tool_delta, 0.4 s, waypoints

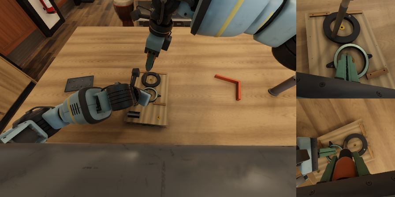R 10 284 345, -19 98 5, 27 0 96, 37. L -12 422 283, 34 75 57, 86 0 -51, 2. Base. Camera 472, 0 86 51, 100 0 0

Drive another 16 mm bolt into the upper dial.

R500500500500500500463 L499500502500500500498 B500500500
